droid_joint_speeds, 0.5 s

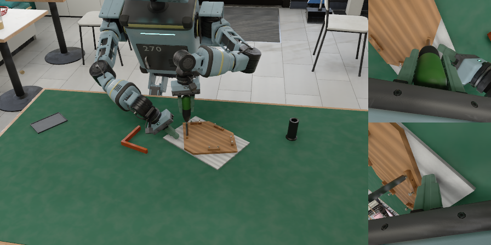R joints 97 -1 -78 57 94 -59 38, 555 152 781, -9 64 -76, 10 -76 -65, 0. L joints 111 38 -71 97 -101 103 73, 558 204 928, 10 3 -99, 30 -96 0, 36. Torso joints 365. Base. Camera 1769 449 1752, -79 -17 -59, -18 98 -4

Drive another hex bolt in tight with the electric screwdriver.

[-0.01, -0.01, 0.00, -0.02, 0.00, 0.00, -0.02, 1.00, 0.10, 0.02, -0.10, -0.01, 0.09, -0.05, 0.01, 0.79, 0.005, 0.000, 0.000, 0.000]
